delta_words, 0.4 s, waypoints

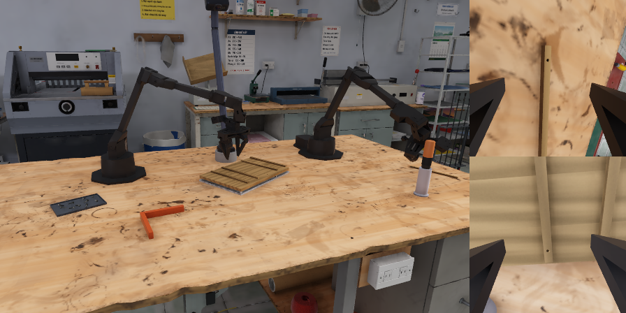R -7 378 1266, -10 99 8, -66 0 -75, 60. L 753 397 1344, 34 77 54, 61 -62 50, 59. Camera 1230, 0 29 96, 100 -1 0

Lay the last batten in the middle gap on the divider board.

R left 18 up 22 away 18 tipaway 3 ccw 1 tipleft 3 open 1 L left 1 tipaway 0
